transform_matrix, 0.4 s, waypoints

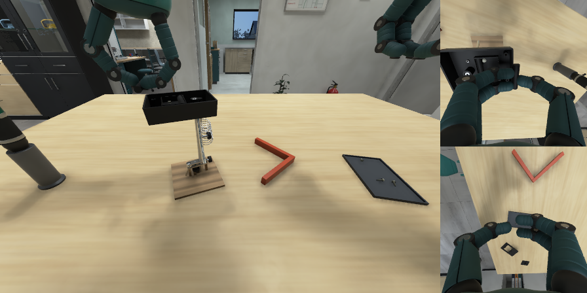R 425 -255 257, -1 -2 -100, 100 -1 -1, 6, tips 0 -12 129, 12 11 131, -12 11 131. L 439 122 218, -5 15 -99, -27 95 16, 3, tips 0 13 130, 12 -7 131, -12 -7 131. Base. Head 0 35. Camera 196 0 274, 82 0 -58, 0 -100 0
right matrix: 0.007 1.000 -0.007 0.425 1.000 -0.007 -0.017 -0.255 -0.017 -0.007 -1.000 0.257; gripper: 0.006; thumb: 0.000 -0.012 0.129; index: 0.012 0.011 0.131; middle: -0.012 0.011 0.131
left matrix: -0.962 -0.267 -0.050 0.439 -0.272 0.950 0.152 0.122 0.007 0.160 -0.987 0.218; gripper: 0.003; thumb: 0.000 0.013 0.130; index: 0.012 -0.007 0.131; middle: -0.012 -0.007 0.131
base: 0.000 0.000 0.000
head: 0.001 0.613

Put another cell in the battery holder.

right matrix: 0.005 1.000 -0.007 0.424 1.000 -0.005 -0.013 -0.256 -0.013 -0.007 -1.000 0.257; middle: -0.012 0.012 0.131
left matrix: -0.946 -0.321 -0.049 0.445 -0.325 0.933 0.156 0.092 -0.005 0.164 -0.987 0.204; gripper: 0.000; thumb: 0.000 0.009 0.127; index: 0.012 -0.003 0.129; middle: -0.012 -0.002 0.128
head: -0.001 0.607
